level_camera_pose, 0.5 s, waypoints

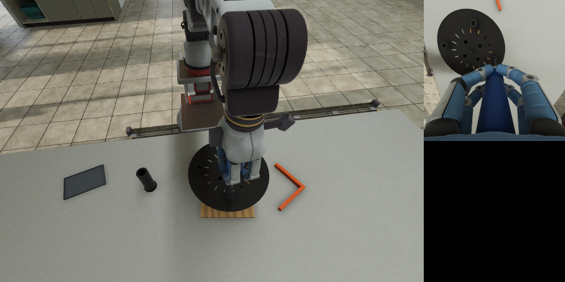R 36 355 204, -4 100 -1, 27 0 -96, 3, tips 19 -9 146, 18 10 146, -18 10 145, -18 -9 145. Base. Camera 672, -2 78 62, 100 3 0
R509589301496600499527500404003t500500500i500500500m500500500r500500500 B500500500

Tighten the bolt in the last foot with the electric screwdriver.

R509590301496600499527500404000t497517491i508475486m508476486r508524486
